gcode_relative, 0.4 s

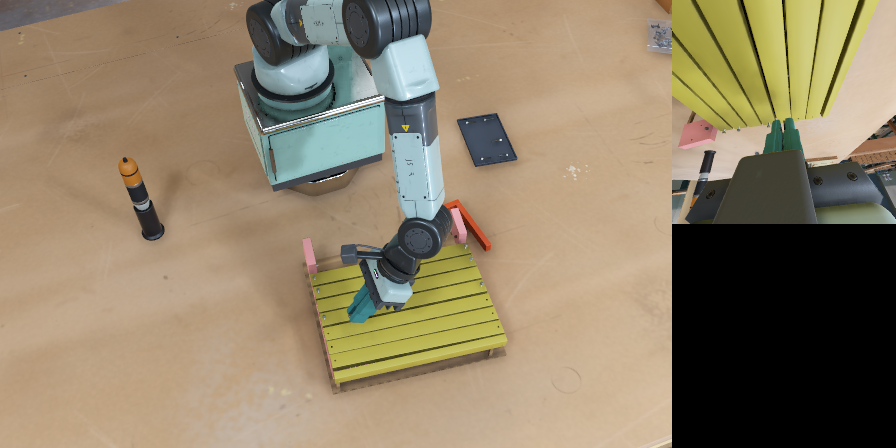R 463 -71 111, -4 -51 -86, 100 -6 0, 6. Camera 1105 -281 1219, -60 17 -78, 33 94 -5

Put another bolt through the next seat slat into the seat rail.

G91 G1 X-1.5 Y-22.4 Z-11.2 A-2.8 B0.1 C-3.0 S3.4
